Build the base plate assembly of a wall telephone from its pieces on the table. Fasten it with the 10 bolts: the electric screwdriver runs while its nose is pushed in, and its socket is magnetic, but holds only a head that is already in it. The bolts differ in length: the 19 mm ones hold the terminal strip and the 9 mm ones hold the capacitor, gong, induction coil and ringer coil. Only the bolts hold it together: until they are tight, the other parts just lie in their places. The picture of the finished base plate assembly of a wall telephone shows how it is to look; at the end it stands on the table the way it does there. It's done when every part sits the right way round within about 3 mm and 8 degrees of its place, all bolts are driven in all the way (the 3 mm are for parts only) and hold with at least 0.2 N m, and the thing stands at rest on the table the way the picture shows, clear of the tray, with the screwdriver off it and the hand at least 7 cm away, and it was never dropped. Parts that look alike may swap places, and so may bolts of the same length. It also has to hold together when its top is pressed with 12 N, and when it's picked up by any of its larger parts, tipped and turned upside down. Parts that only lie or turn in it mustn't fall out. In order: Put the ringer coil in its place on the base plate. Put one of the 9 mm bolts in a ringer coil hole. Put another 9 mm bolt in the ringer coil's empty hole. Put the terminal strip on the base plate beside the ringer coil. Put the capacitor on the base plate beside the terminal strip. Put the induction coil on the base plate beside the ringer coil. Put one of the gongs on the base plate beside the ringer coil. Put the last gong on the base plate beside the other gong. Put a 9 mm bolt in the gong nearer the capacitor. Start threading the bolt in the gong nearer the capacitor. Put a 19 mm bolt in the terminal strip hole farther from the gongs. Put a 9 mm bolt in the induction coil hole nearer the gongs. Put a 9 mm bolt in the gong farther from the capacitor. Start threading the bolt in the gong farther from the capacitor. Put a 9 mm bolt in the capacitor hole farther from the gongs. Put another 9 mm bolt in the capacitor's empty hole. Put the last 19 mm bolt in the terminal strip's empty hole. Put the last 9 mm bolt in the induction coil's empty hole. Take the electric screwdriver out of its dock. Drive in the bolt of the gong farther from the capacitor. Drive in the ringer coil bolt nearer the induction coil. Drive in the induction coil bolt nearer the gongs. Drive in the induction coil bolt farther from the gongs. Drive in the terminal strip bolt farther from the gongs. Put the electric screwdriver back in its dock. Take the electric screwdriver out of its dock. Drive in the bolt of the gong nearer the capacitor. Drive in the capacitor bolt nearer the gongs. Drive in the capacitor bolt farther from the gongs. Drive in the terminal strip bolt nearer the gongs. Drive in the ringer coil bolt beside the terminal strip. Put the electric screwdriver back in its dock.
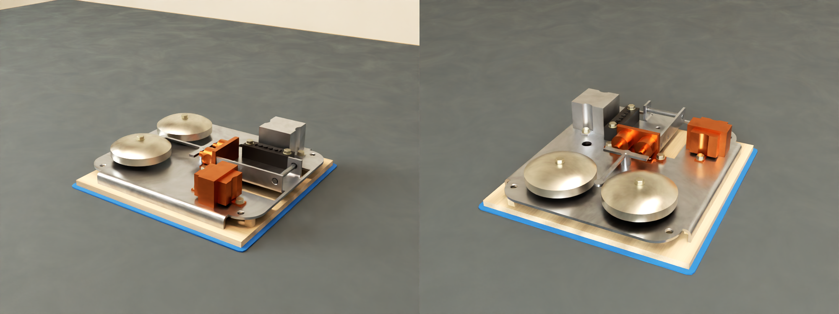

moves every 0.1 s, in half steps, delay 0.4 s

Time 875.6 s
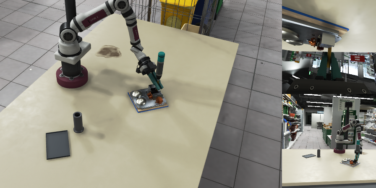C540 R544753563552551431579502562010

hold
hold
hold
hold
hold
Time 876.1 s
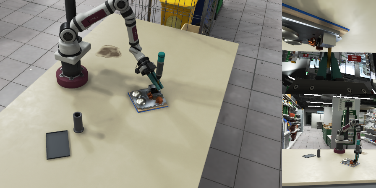C540 R544753563555551434576502564010

hold
hold
hold
hold
hold
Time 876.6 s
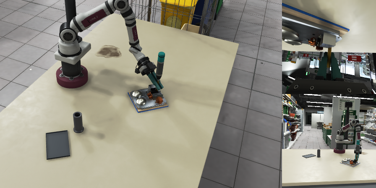C540 R544753563555551434576502564010

hold
hold
hold
hold
hold
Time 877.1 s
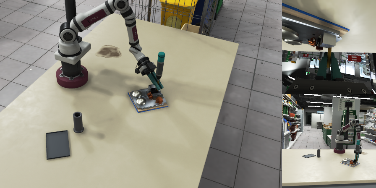C540 R544753563555551434576502564010

hold
hold
hold
hold
hold
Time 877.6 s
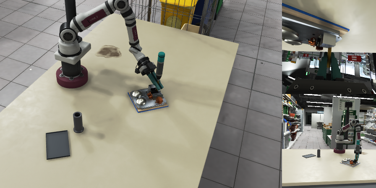C540 R544753563555551434576502564010

hold
hold
hold
hold
hold
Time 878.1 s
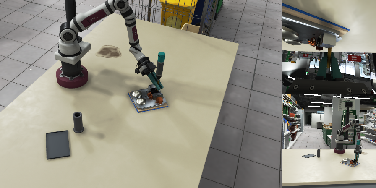C540 R544753563555551434576502564010

hold
hold
hold
hold
hold
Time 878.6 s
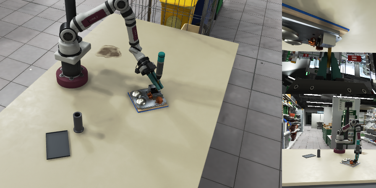C540 R544753563555551434576502564010

hold
hold
hold
hold
hold
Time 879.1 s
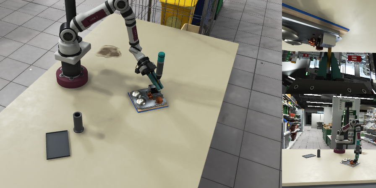C540 R544753563555551434576502564010

hold
hold
hold
hold
R498500501500504500500
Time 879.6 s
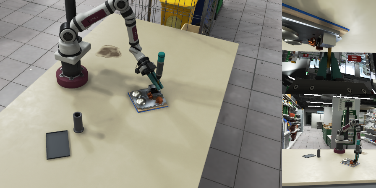C540 R544753563555551434576502564010

R497500497500514500500
R496500495501522502500
R495500498500524500500
R495500498499526498500
R495498498500524500500
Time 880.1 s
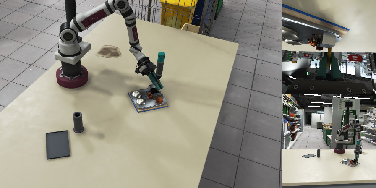C540 R544753563553551432578502562010

R495498498500524500500
R495498498500524500500
R495498498500520500500
hold
hold
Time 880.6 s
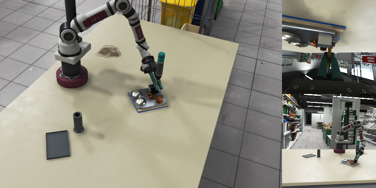C540 R543753562535551422591502542010

hold
hold
hold
hold
hold
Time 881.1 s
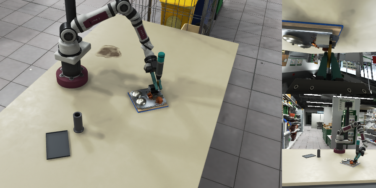C540 R542753561526551418595502531010

hold
hold
hold
hold
hold
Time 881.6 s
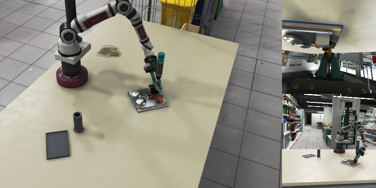C540 R542754561526551418595502531010

hold
hold
R499498498500506500500
R497498499500514500500
R497498499498518501500
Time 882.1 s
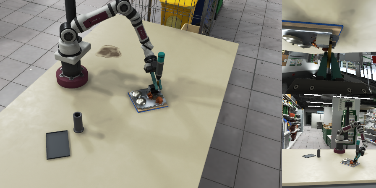C540 R542754561526551418595502531010

R497498499497518499500
R498498501500512500500
hold
hold
hold
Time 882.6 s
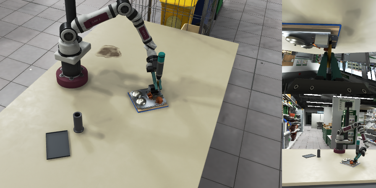C540 R541753561517551416598503521010

hold
hold
hold
hold
hold
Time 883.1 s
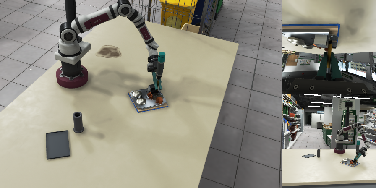C540 R541753561514551415598503518010

hold
hold
hold
R500500500499502498500
R498500501499510498500
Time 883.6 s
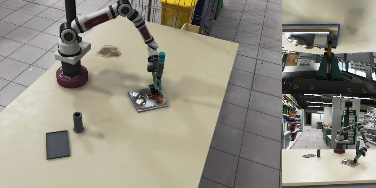C540 R541753561514551415598503518010

R496500500500516500500
R496500500500518500500
R496500502502516499500
hold
hold
